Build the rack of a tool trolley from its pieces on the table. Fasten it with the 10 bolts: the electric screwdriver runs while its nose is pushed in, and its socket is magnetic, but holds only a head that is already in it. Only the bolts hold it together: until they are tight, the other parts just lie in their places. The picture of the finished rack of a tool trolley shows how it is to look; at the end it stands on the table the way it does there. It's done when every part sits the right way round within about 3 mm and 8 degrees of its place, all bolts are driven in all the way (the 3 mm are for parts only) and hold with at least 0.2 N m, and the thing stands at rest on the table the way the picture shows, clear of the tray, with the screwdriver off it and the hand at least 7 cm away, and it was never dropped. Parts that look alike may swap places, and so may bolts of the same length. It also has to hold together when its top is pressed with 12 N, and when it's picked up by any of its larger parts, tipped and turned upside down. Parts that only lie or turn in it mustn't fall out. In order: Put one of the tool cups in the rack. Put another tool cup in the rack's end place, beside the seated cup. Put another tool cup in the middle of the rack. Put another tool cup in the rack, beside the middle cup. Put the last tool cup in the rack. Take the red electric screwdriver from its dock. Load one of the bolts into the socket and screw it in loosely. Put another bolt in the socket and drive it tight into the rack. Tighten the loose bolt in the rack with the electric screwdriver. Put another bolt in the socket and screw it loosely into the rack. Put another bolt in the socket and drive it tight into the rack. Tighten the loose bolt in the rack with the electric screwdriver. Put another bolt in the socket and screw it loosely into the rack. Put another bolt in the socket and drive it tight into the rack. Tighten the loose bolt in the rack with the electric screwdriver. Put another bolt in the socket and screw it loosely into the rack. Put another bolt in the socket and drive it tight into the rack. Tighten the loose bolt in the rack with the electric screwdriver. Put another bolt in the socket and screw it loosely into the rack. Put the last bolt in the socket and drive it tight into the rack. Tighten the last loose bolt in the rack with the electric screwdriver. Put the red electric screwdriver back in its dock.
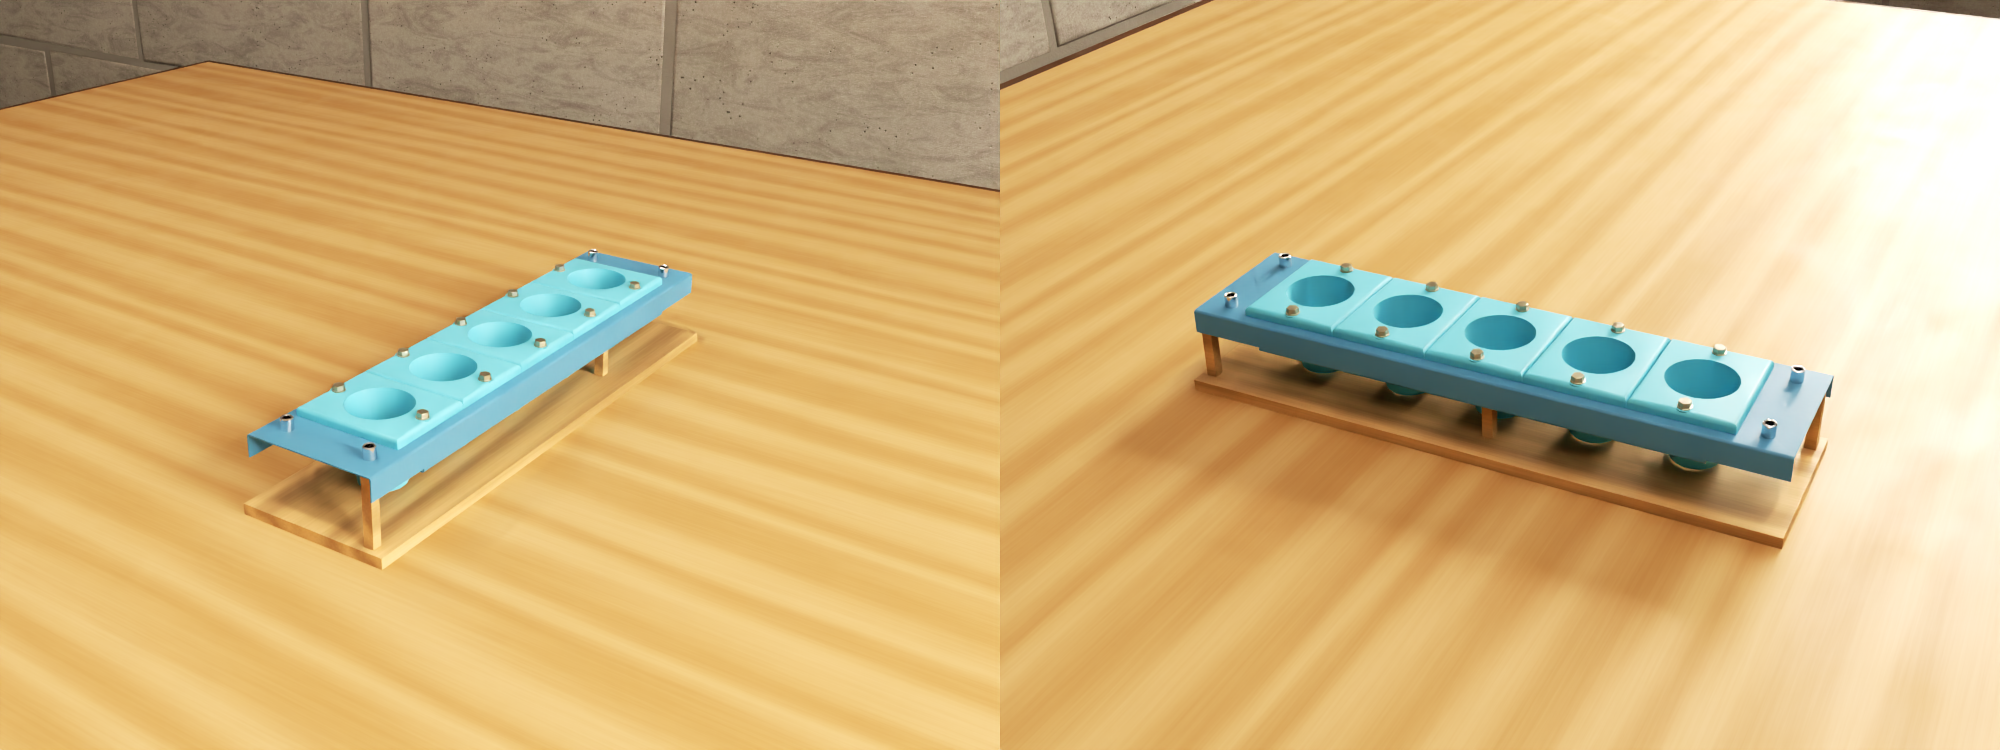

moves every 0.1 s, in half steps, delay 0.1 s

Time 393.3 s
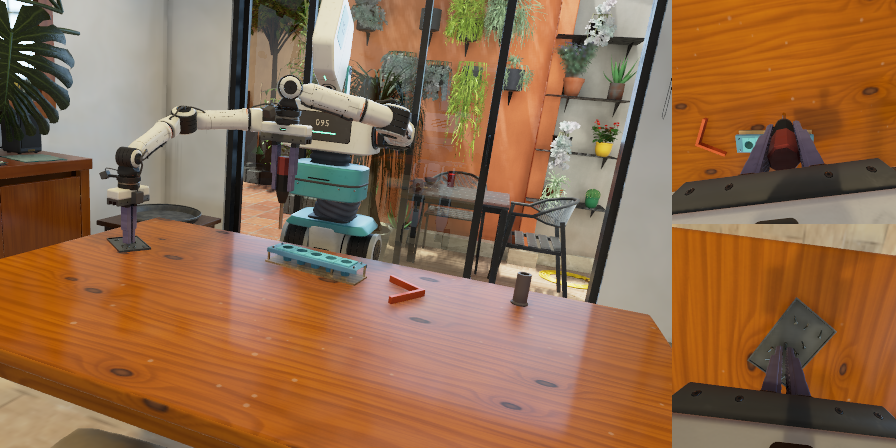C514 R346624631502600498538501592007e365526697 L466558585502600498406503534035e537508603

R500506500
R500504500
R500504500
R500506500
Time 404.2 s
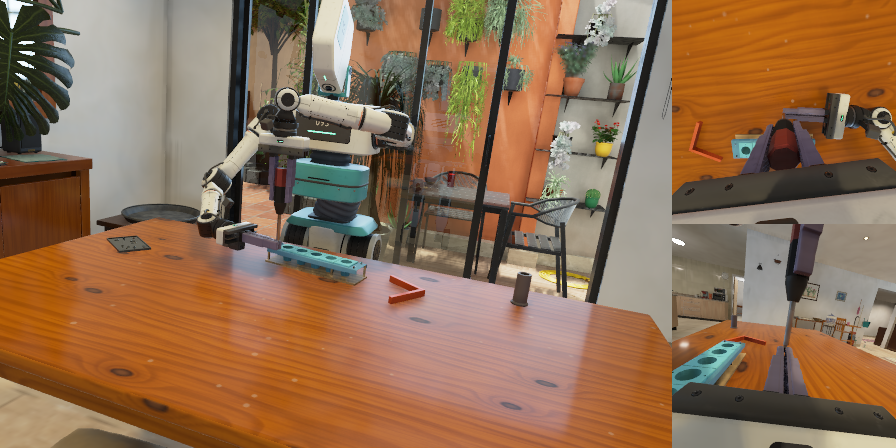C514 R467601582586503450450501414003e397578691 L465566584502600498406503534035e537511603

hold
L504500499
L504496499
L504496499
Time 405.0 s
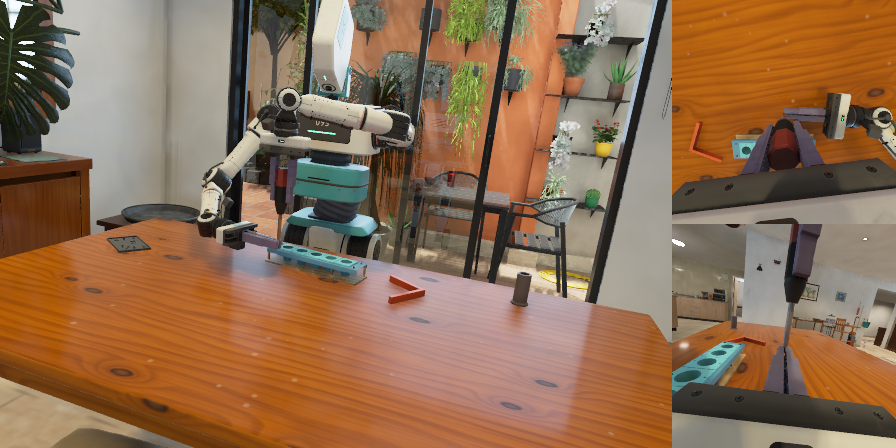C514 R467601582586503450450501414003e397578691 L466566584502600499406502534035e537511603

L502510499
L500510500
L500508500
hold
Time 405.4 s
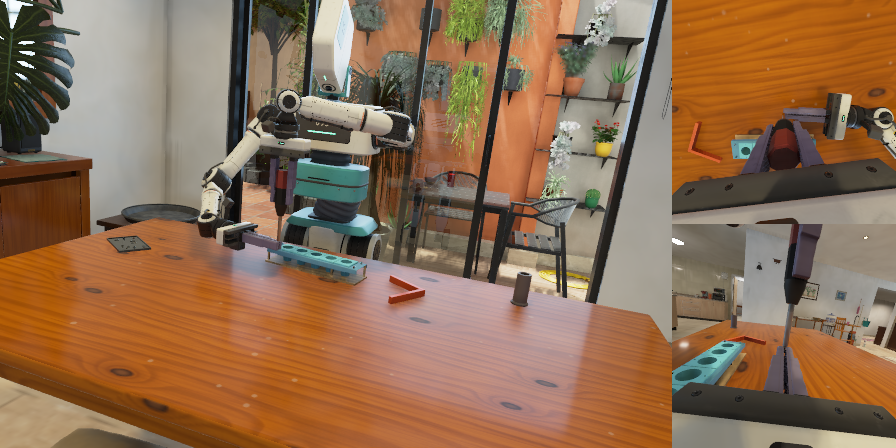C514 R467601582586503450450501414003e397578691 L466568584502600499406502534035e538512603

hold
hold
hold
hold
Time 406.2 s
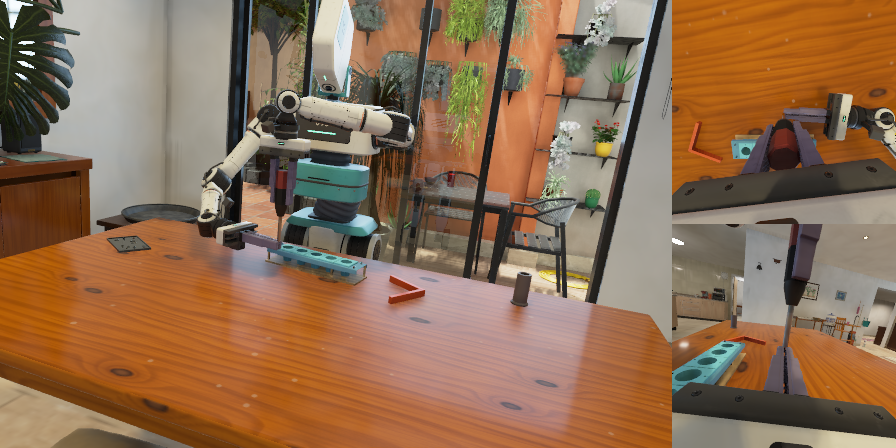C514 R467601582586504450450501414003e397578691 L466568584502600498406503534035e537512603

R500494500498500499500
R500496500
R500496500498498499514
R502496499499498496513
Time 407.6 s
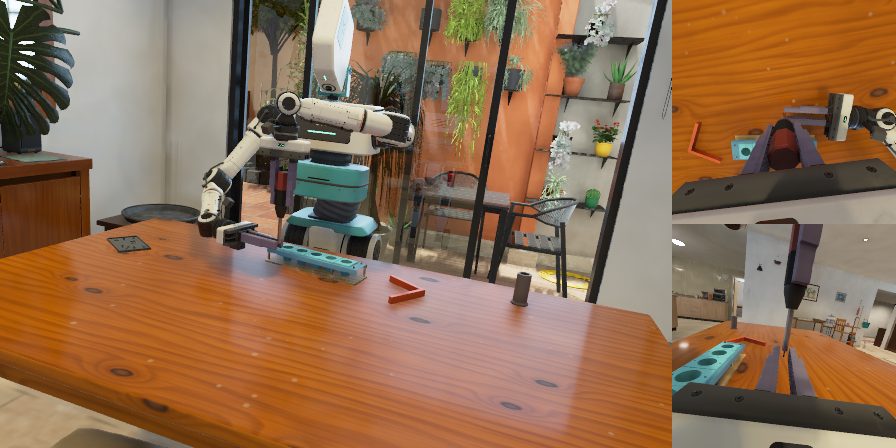C514 R467601582586503450450500414016e397578691 L466569584502600498406503534035e538513603

hold
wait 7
L500496500
L500490500
L500482500
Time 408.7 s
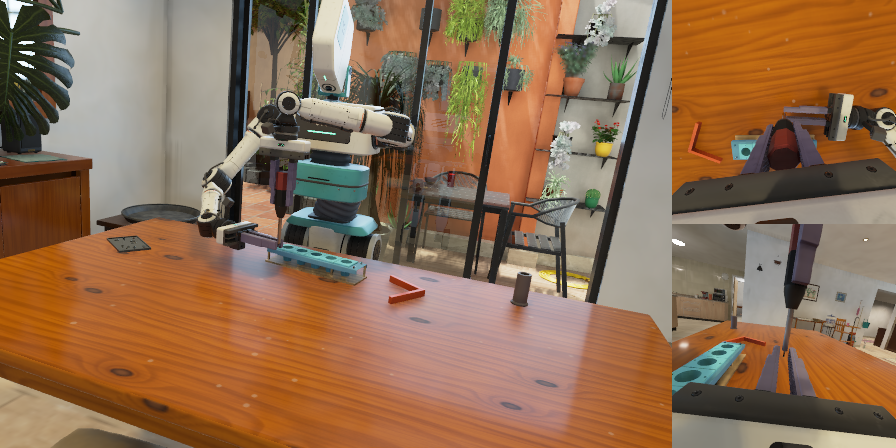C514 R467601582586503450450500414016e397578691 L466568584502600498406503534035e538513603

L501472502
L505466503
L522472506
R501500502 L541482512
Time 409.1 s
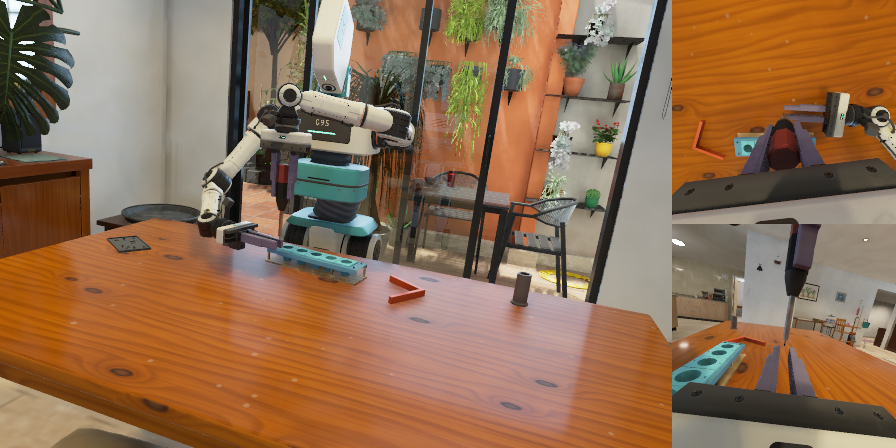C514 R467601582586503450450500414016e397578691 L467563584502600498406503534035e538510603

R508500508501498504500 L561498516
R519502515502494508500 L572510521
R537502527506490515500 L579516524
R553504539508486523500 L581514523
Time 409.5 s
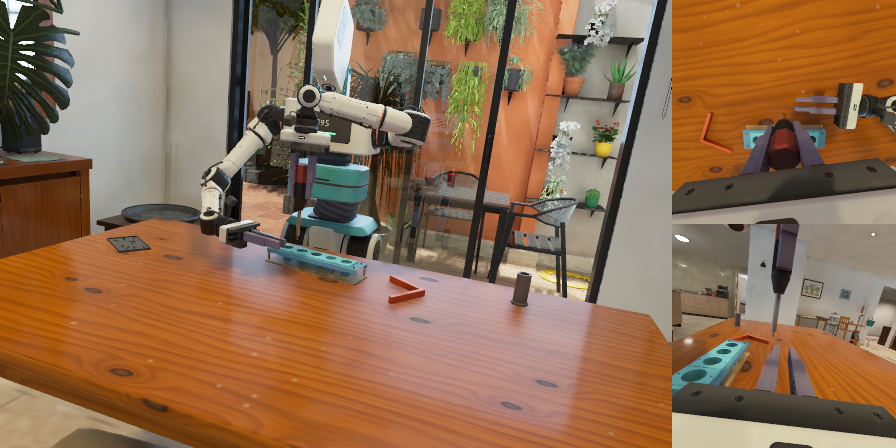C514 R470601585588507452452500412016e396578691 L481563588502600498406502534035e551511602

R558506544509484525500 L579514522
R558506544509484525500 L577514522
R559506546509482525500 L577514522
R560508550509480526500 L577512522
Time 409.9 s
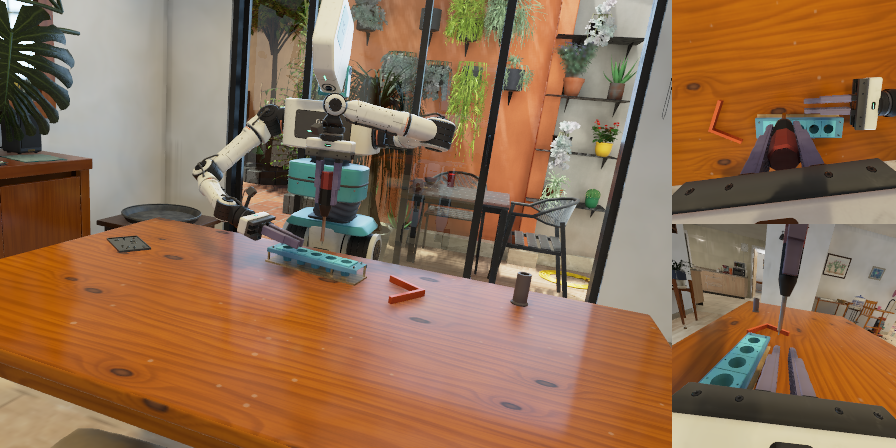C514 R483602594589526464463498407016e390571689 L498567593502600498406502534035e569514603

R558506550511480526500 L568514520
R553504548511482524497 L554520516
R547508541508484521496e503450449 L532522510
R540514532507486517509 L511522503
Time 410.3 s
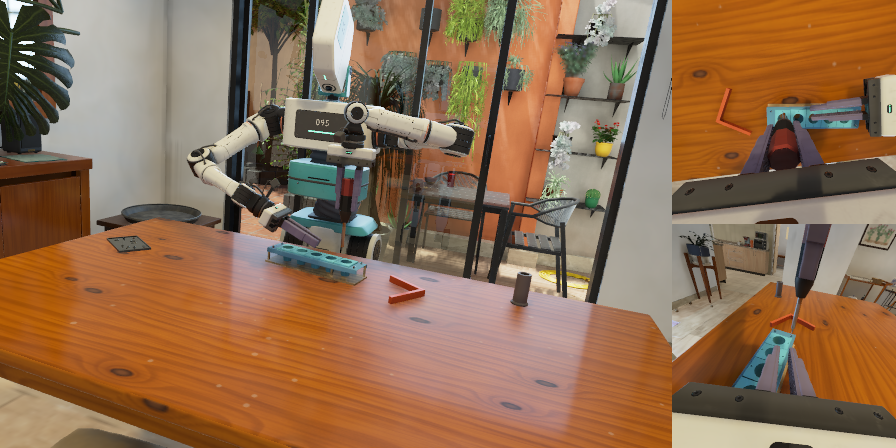C514 R495604605587545479477499403016e387560679 L512571597502600498406502534035e584517608

R525522522505492511500 L502518501
R512526513502496508497 L500510500
R505520505 L500504500
R501514502 L500502500
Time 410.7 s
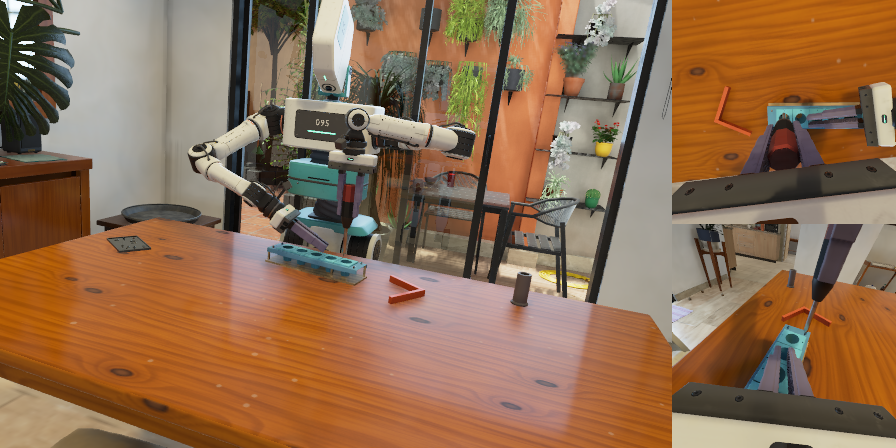C514 R500609610584552485482500402015e389555673 L512575597502600498406503534035e585518609

R498508501500500500497
hold
hold
hold
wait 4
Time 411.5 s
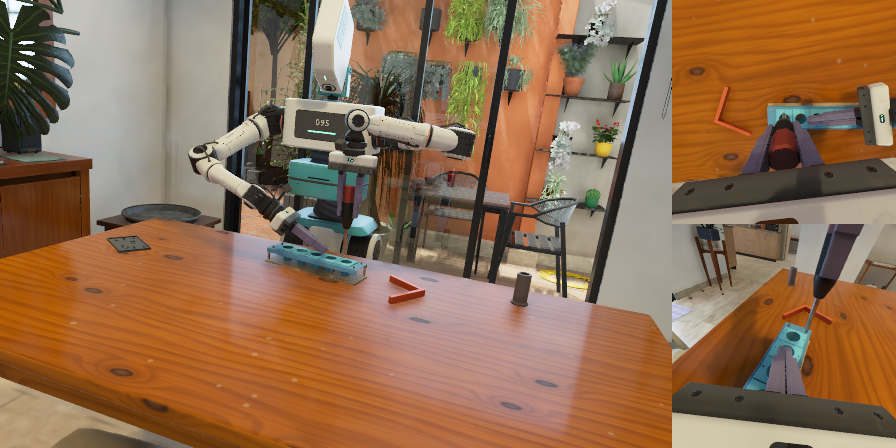C514 R500610610584552485482500402000e389556673 L512575597502600498406503534035e586519609

hold
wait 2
R500502500
hold
R502504499
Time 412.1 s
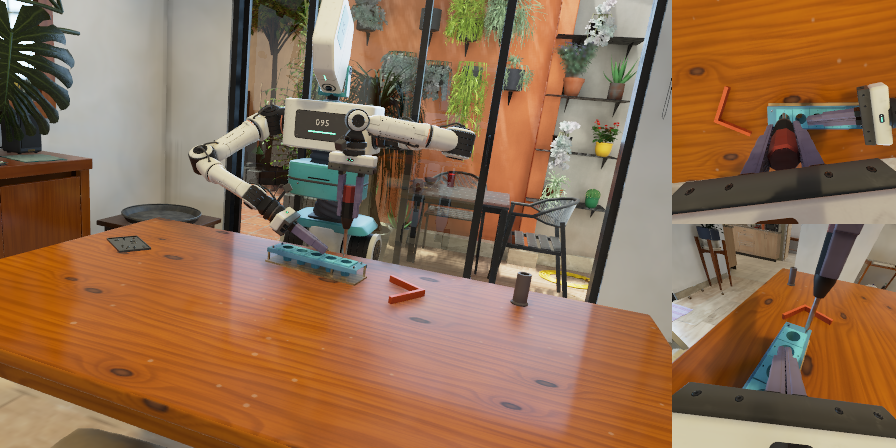C514 R500611610584552485482500402000e389556673 L512575597502600498406503534035e586519609

R500504500
R500504500
R500504500
R501506502
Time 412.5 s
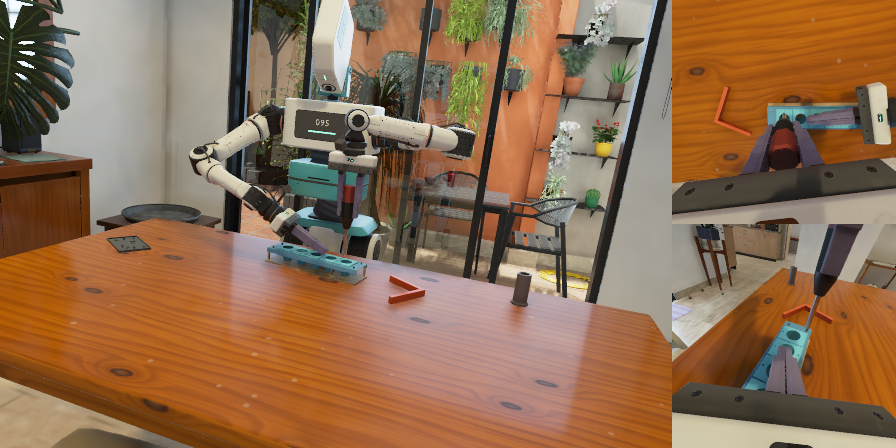C514 R500612610584552485482500402000e390557673 L512575597502600498406503534035e586519609

hold
R500504500
R500506500
R500506500
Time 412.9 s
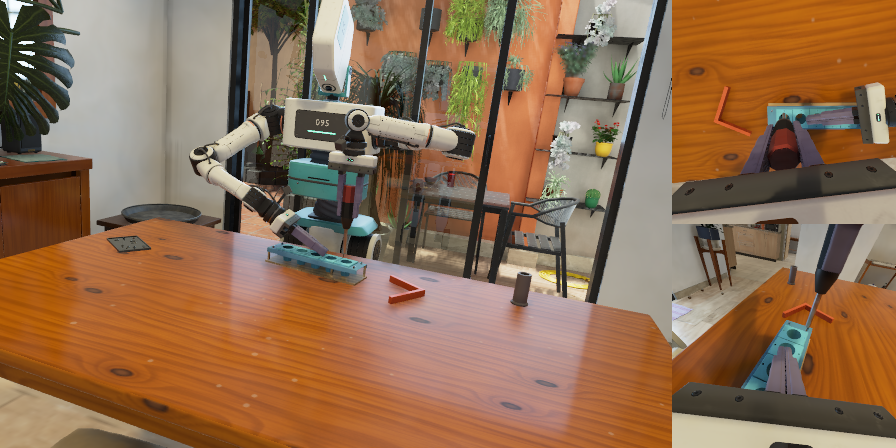C514 R500612610584552485482500402000e390558674 L512575597502600498406503534035e585519609

R500500500
hold
hold
hold
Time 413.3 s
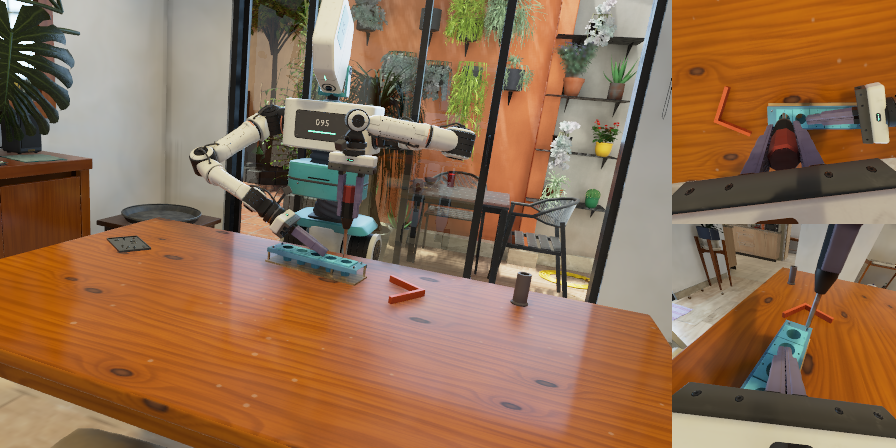C514 R500612610584552485482500402000e390558674 L512575597502600498406503534035e586519609

hold
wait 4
R498502501
R498504501
R500506500
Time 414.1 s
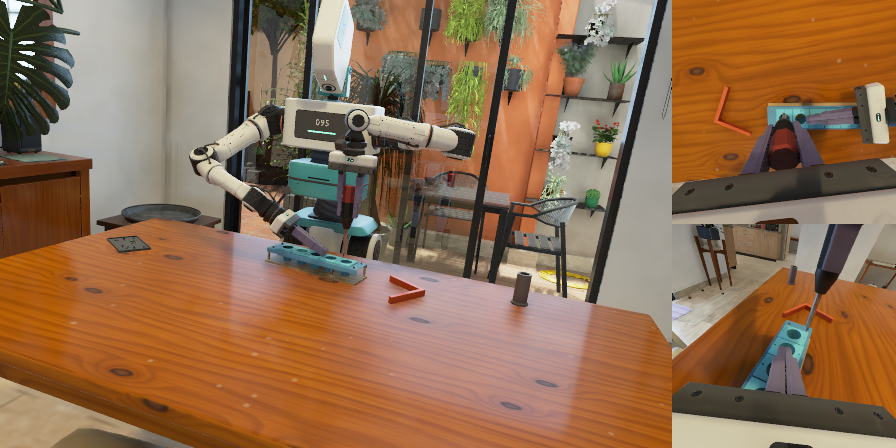C514 R500612610584552485482500402000e390558674 L512575597502600498406503534035e586519609

hold
hold
hold
hold
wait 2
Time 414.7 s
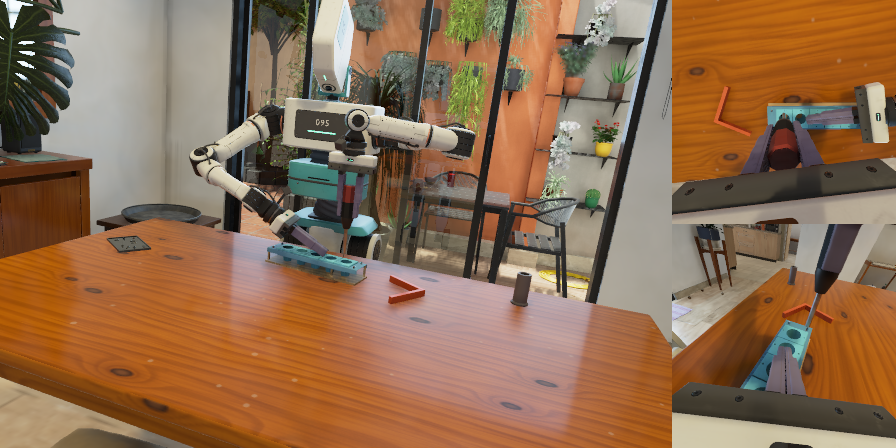C514 R500613610584552485482500402000e390558674 L512575597502600498406503534035e585519609

hold
hold
hold
hold
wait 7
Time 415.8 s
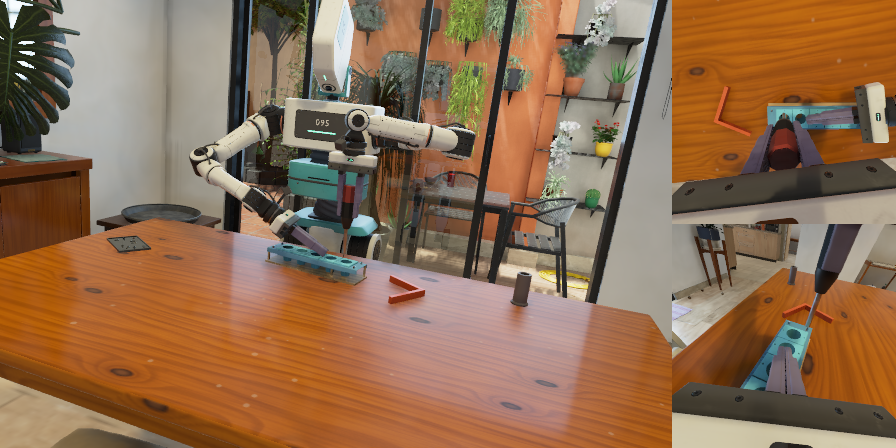C514 R500613610584552485482500402000e390558674 L512575597502600498406503534035e586519609

hold
hold
hold
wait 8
L499502498
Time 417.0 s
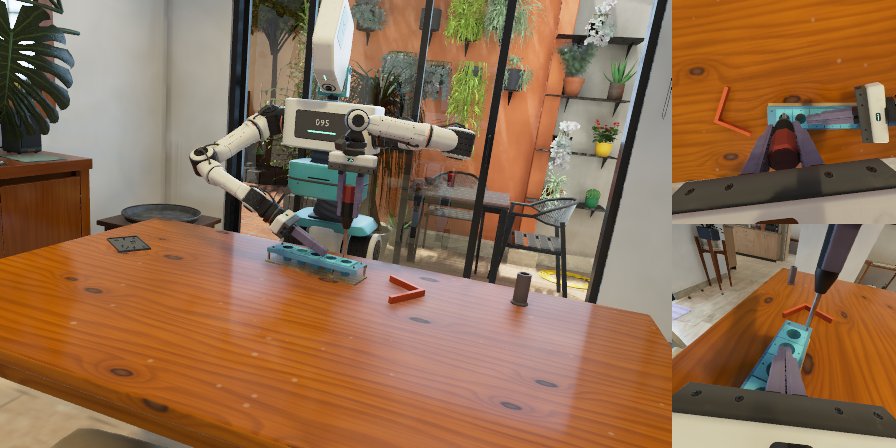C514 R500613610584552485482500402000e390558674 L512575597502600498406503534035e586519609

L497506497
L498508499
L499508498
L500510500
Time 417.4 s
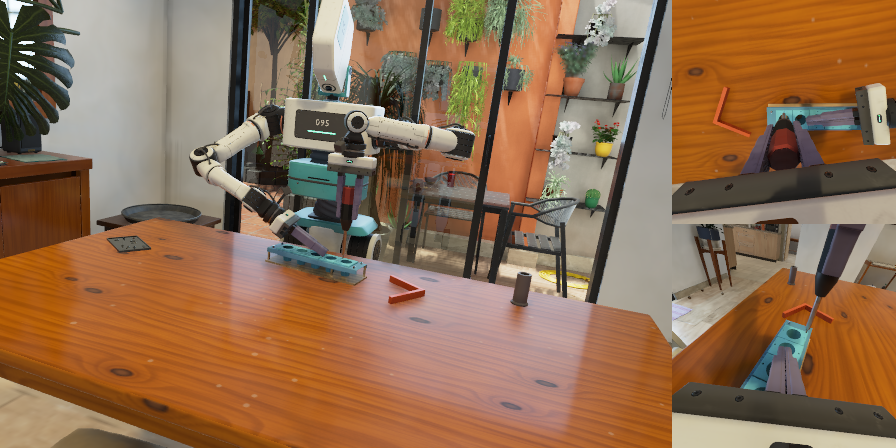C514 R500613609584552485482500402000e390558674 L512577597502600498406503534035e585519608

L500510500
L500508500
L500506500
L500504500
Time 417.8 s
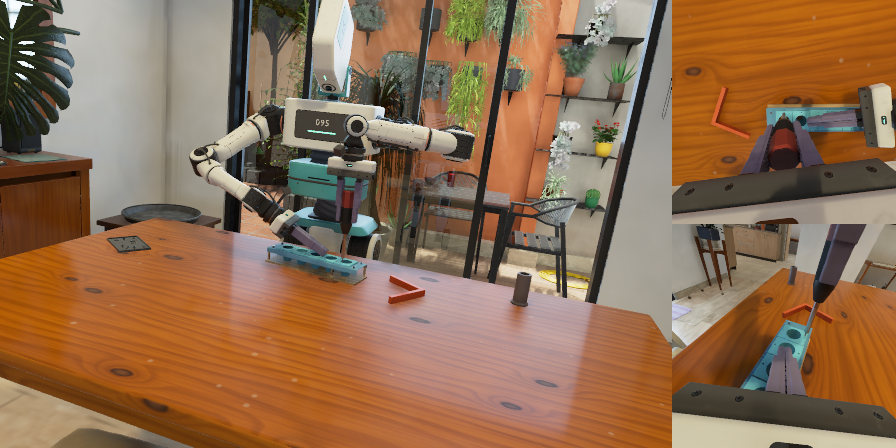C514 R500613610584552485482500402000e390558674 L512579597502600498406503534035e585520609

L499502498
hold
L502500499
hold
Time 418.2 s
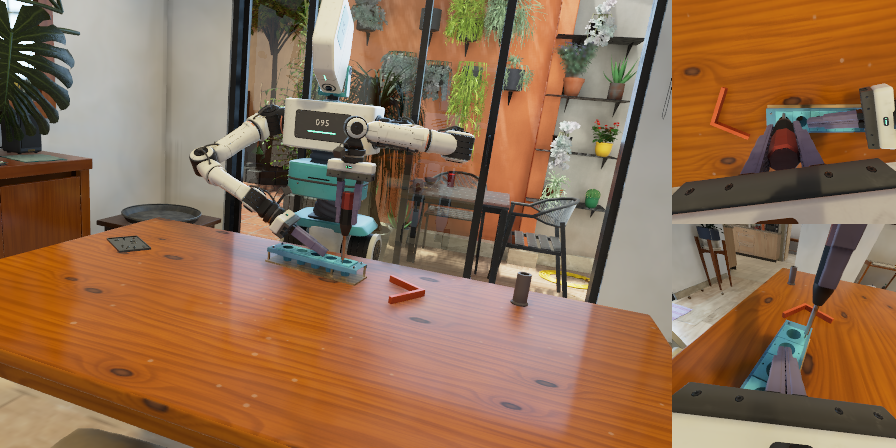C514 R500613609584552485482500402000e390558674 L512580597502600498406503534035e585521609

L502500501
L501500502
L499502502
hold
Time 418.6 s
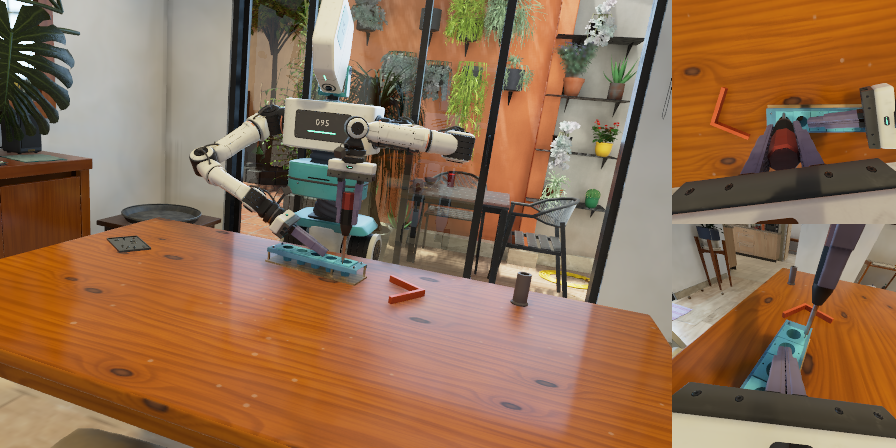C514 R500613610584552485482500402000e390558674 L512580597502600498406503534035e586521609

L498502501
L499504498
L499506498
L501508498
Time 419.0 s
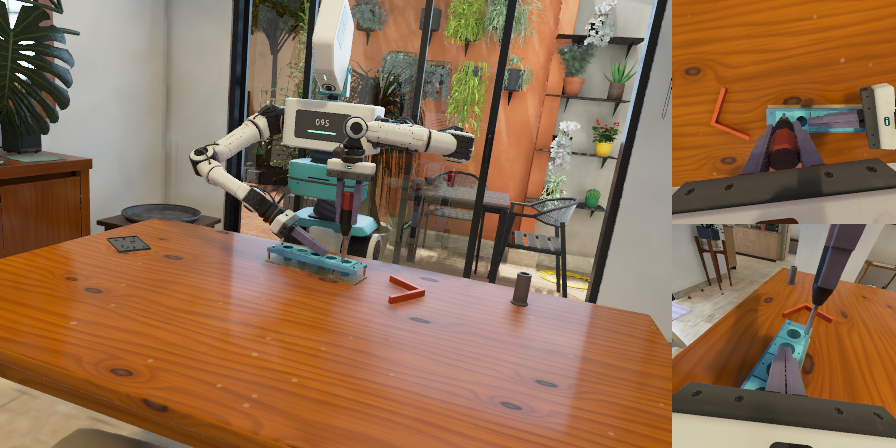C514 R500613610584552485482500402000e390558674 L512580597503600498406503534035e585521608

L501508498
hold
L501506498
L502506499
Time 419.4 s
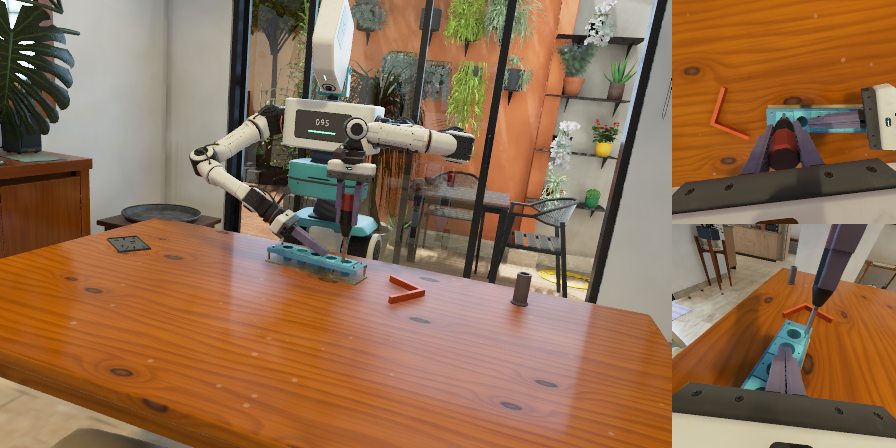C514 R500613610584552485482500402000e390558674 L512581596503600498406503534035e585521609

L501506504
hold
L499508504
L499508502
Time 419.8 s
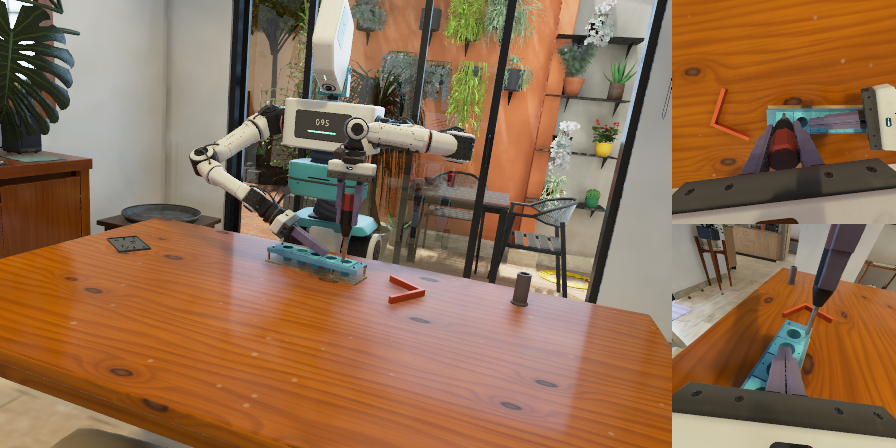C514 R500613610584552485482500402000e390558674 L512581596502600497406503534035e586521609

hold
L498508501
L500508500
L502508499
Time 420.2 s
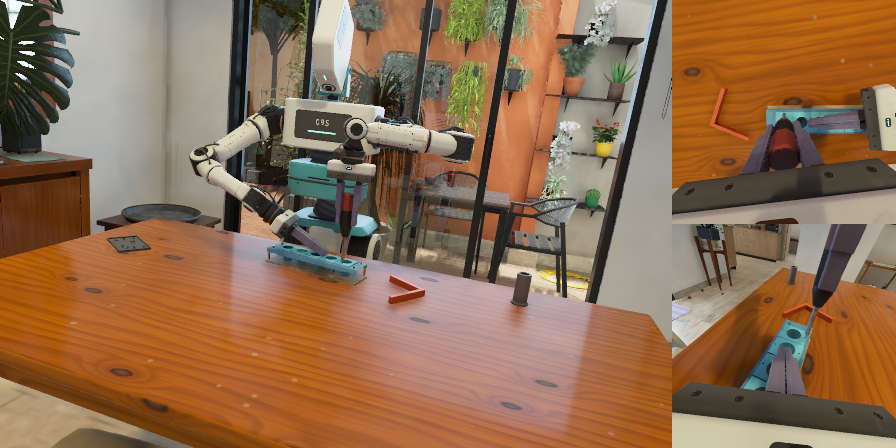C514 R500613610584552485482500402000e390558674 L512581597502600498406503534035e585521609

hold
L502508501
L503508503
L501508504
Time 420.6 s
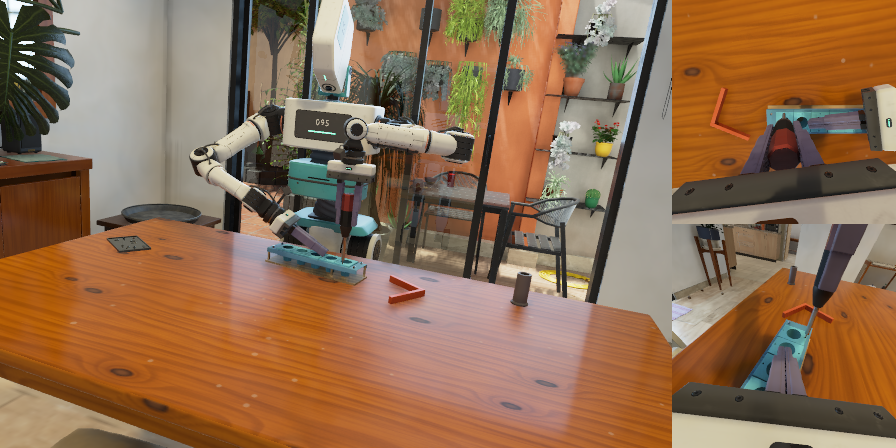C514 R500613610584552485482500402000e390558674 L512581596502600498406503534035e585521609

hold
L499508502
hold
L500510500
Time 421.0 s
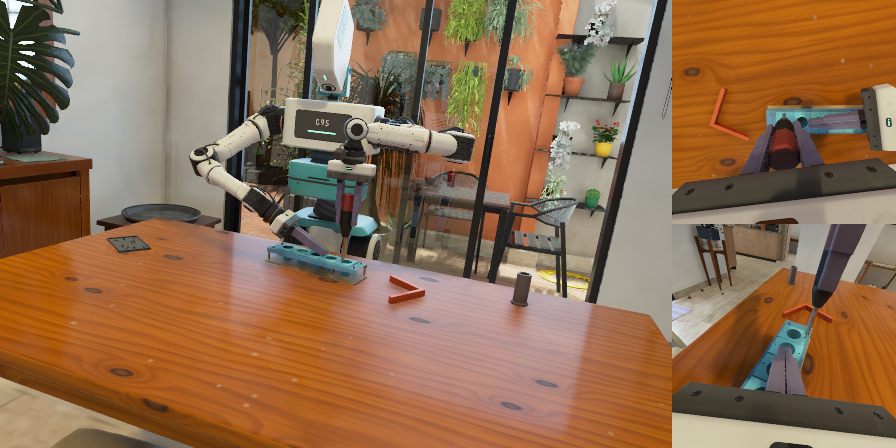C514 R500613610584552485482500402000e390558674 L512581597502600497406503534035e586521609

L500512500
L502514501
R500506500502500499500 L502516501
L501518502
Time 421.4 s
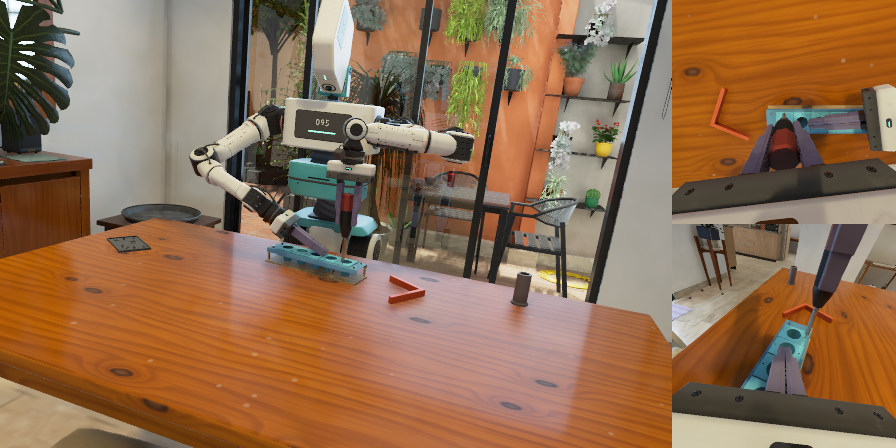C514 R500613610584552485482500402000e390558674 L512581596503600497406503534035e585521609

hold
hold
R499502498500500500500 L500500500
hold
